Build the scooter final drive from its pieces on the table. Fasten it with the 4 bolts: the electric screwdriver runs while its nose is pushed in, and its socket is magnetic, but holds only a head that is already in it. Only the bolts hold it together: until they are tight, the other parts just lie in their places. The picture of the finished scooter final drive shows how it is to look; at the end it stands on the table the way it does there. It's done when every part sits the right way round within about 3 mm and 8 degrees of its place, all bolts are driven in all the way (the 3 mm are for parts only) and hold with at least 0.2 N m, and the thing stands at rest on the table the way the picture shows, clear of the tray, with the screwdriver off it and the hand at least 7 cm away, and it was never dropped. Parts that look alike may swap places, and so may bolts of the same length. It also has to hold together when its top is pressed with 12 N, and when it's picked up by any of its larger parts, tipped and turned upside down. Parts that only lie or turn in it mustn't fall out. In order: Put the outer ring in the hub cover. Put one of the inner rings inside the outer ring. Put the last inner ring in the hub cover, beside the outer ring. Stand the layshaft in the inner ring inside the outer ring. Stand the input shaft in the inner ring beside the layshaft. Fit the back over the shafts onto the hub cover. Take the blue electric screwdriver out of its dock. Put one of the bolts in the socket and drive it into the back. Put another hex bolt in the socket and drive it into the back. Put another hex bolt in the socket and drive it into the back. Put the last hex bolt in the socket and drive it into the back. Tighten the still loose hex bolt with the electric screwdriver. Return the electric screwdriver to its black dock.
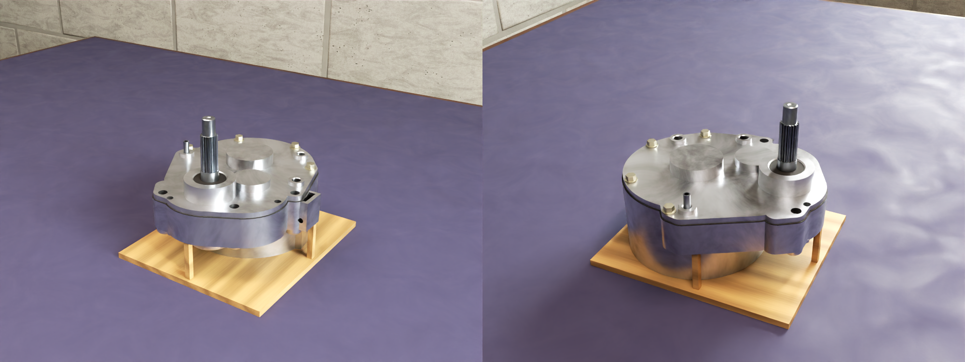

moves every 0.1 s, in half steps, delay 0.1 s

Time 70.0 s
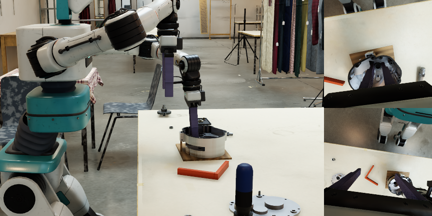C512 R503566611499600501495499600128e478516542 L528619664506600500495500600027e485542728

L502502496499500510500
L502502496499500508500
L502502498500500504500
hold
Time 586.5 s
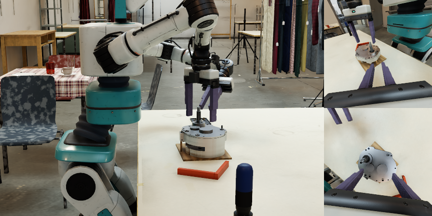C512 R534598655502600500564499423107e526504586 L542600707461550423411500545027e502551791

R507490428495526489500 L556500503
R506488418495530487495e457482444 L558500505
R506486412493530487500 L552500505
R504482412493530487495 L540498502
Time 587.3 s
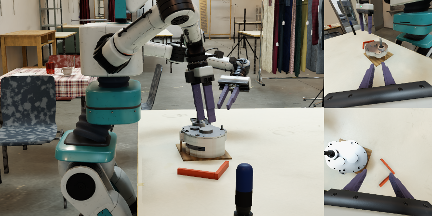C512 R536592621517598489525485404084e507501560 L560600709461550423411500546027e514553778

R504482410491532487500e451552439
R503482408491530487495e447556445
R503484406491530487500
R505486404493532487495
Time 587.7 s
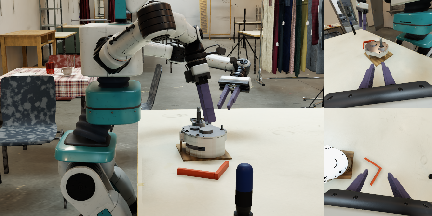C512 R537587599524595479497479402074e491515543 L560600709461550423411500545027e514553778

R505488406493534487500
R505488406491532487496
R507488408491532487500
R507488408491532487495
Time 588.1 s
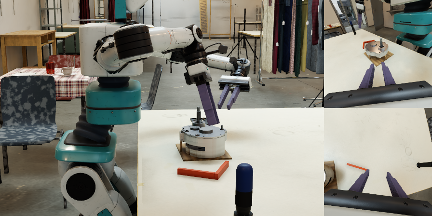C512 R538585581527592470474477406065e481524537 L560600709461550423411500545027e514553778

R507488408491532487500
R505490408493532487497
R507492404493532487500
R507492404491532487500
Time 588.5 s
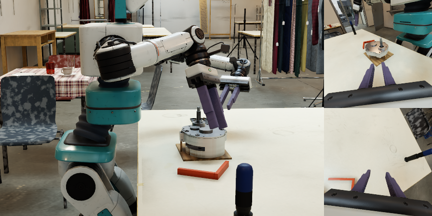C512 R539583561527588460450477416057e470536533 L560600709461550423411500545027e514553778

R505488406491532487500
R503486408493532487500
R498488409493532487500
R498490411491532487503
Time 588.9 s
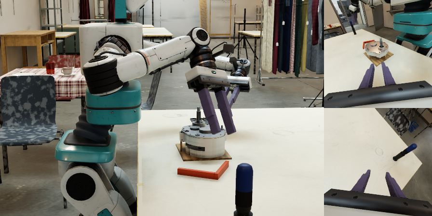C512 R539580541524583450430480432057e463543533 L560600709461550423411500545027e514553778

R502490410491532487500
R503492408493532487500
R501494408493532485500
R501496408491530485503
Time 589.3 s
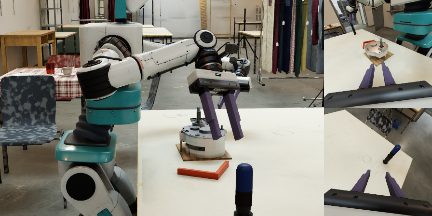C512 R539579521518579441413484452057e460545533 L560600709461550423411500545027e514553778

R503496408491530487496
R504496410493530487500
R504494414493530485500
R503496422493528487506
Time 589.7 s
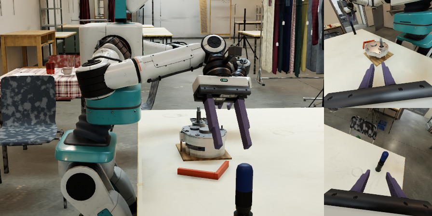C512 R540578501511574434404492475060e460544533 L560600709461550423411500545027e514553778

R502498434495522489500
R503500450497516492500
R503498468497510494500
R503496484496506498500
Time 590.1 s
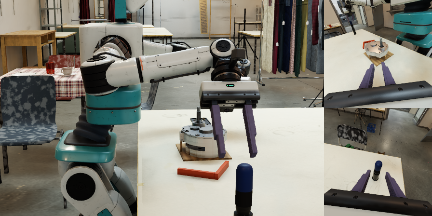C512 R540578486504572430400499493056e462542533 L560600709461550423411500545027e514553778

R503498494
R500500498
hold
hold
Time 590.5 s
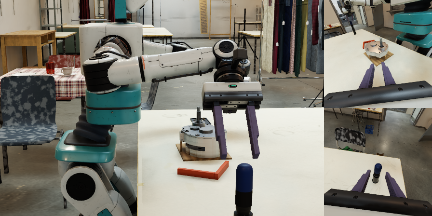C512 R540577484503571429400500496056e463541533 L560600709461550423411500545027e514553778

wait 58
R500500500500500500503
R500502498
R501508492500500500496
R501516484
R504522474500500500493
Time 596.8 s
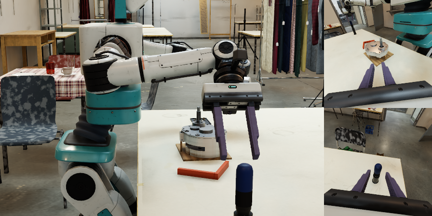C512 R540578483503570429400500495056e463541533 L560600709461550423411500545027e514553778

R505526468
R503532466500500500496
R503532468
R503528470
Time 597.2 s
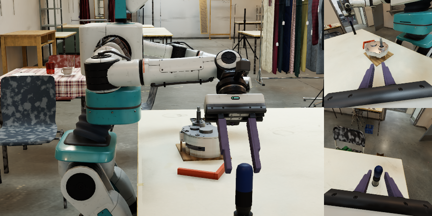C512 R541585476503571429400500496048e465540533 L560600709461550423411500545027e514553778

R500524476
R500520482
R501512488
R501508494
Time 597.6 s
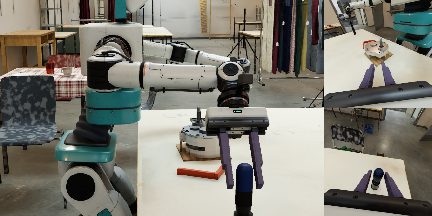C512 R541590471503571429400500496048e465540533 L560600709461550423411500545027e514553778

R500504498
R500502498
R500500500500500500491
R500500500
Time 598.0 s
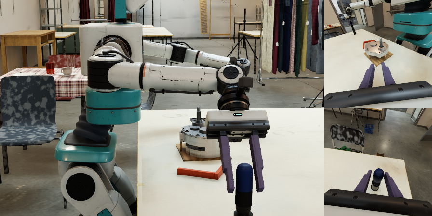C512 R541591470503571429400500496048e465540533 L560600709461550423411500545027e514553778

hold
hold
R500500500500500500495
hold
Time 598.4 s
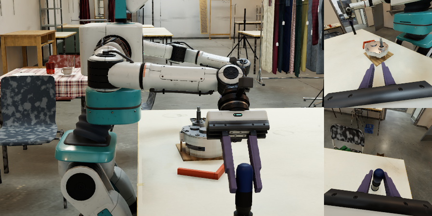C512 R541591470503571429400500496039e465540533 L560600709461550423411500545027e514553778

R500500500500500500492
hold
R500500500500500500490
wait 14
R500498500
R500496500
R500488500
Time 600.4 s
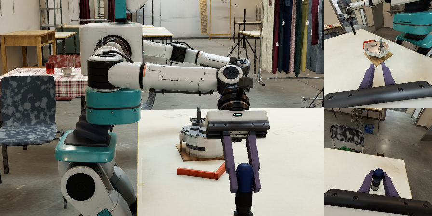C512 R541591470503571429400500496034e465540533 L560600709461550423411500545027e514553778

R500478500
R500466502
R500456500
R500446500
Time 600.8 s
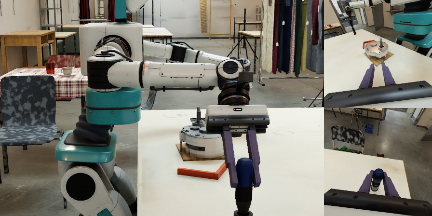C512 R541587470503571429400500496034e465540533 L560600709461550423411500545027e514553778

R500436500
R500432500
R498432502
R498440502
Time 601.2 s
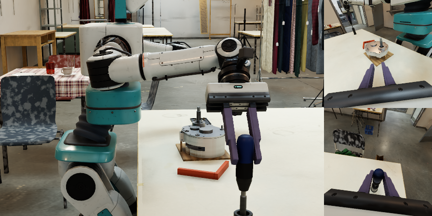C512 R541574470503571429400500495034e466539533 L560600709461550423411500545027e514553778

R502450500
R504462498
R502474500
R500486500
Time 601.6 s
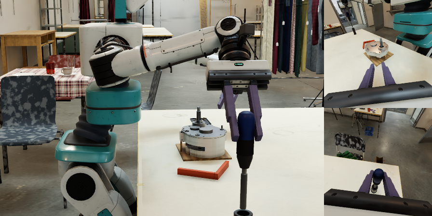C512 R541563470503571429400500495034e469537533 L560600709461550423411500545027e514553778

hold
hold
hold
hold
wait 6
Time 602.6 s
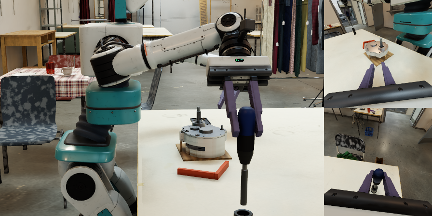C512 R541561470503571429400500495034e469536533 L560600709461550423411500545027e514553778

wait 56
L500500502502498502500
L500500504502496502503
L497500508504490504500
L493502513507484509497
L490502519511480511500
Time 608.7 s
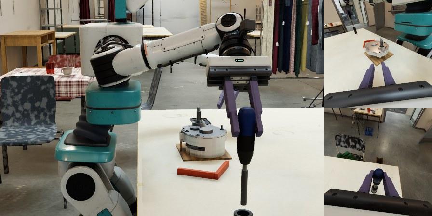C512 R541561470503571429400500495034e469536533 L560600709463551422409497542030e513552780

L488502523513476513493
L488502525513472515500
L489502527513472515500
L489502529514472517500
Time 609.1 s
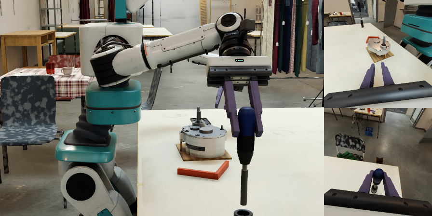C512 R541561470503571429400500495034e469536533 L557601714472555421404485524023e505550789

L489502529514472517497e463476533
Re500500500 L489502529515472515507
L489504529515472515500
L489504529515470515500
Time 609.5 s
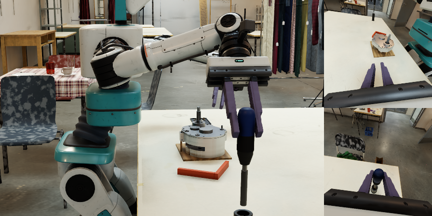C512 R541562470503571429400500496034e469537533 L555602720482560423404471500020e497545796

L489510529514470517497
L489506527514472517507
L487504527515472515505
L487506527515472515500
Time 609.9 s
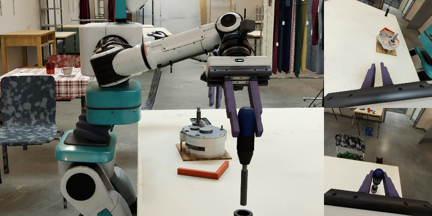C512 R541561470503571429400500495034e469536533 L553603727491567427411461476017e489542800

L489510529515472515500
L489510531514472517500
L487508531514472517505
L485508531515472515500
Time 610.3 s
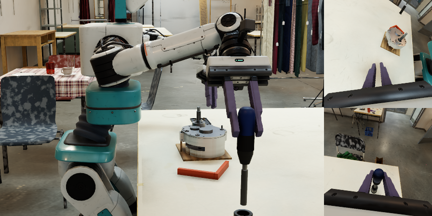C512 R541561470503571429400500495034e469536533 L551605733497574433425455452015e482539804

L485508533515472515500
L485508531515472515500
L485508529514472517500
L485510529514472517500
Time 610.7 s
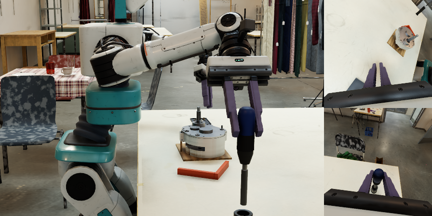C512 R541561470503571429400500495034e469536533 L547607740502581442443453433012e476538806

L483512531515472515503
L483510531515470515500
L483508529514470517500
L485510531514472517500
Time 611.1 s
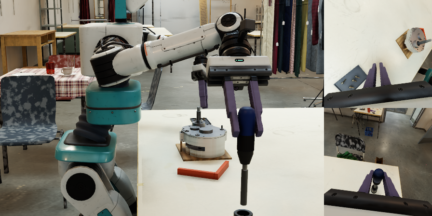C512 R541561470503571429400500495034e469536533 L544609747503588452465456417012e471537807

L485510531515472515497
L485510533515472515500
L487510533514472517500
L487510533514472517500
